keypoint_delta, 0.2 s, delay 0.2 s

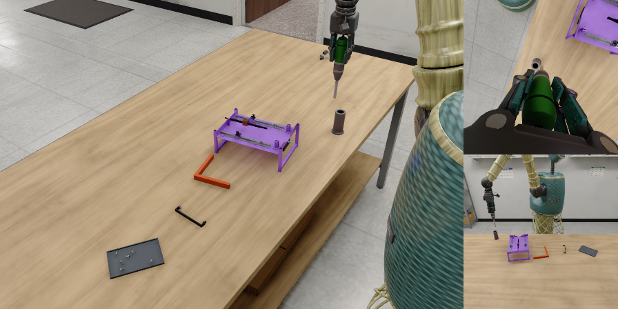R 353 625 1362, 3 100 3, -88 1 47, 35. Base. Camera 946, -2 61 79, 100 3 0

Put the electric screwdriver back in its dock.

R525543505472500516533499484 B500500500
